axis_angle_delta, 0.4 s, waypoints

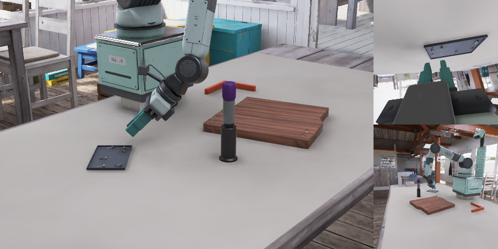R 256 -317 64, -54 -47 -70, 66 -75 0, 21. Camera 1287 -1265 583, -62 70 -34, 75 66 -1

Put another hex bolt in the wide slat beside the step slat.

position: -0.5 -8.3 -2.2; rotation: -0.62 0.64 0.44 11.5
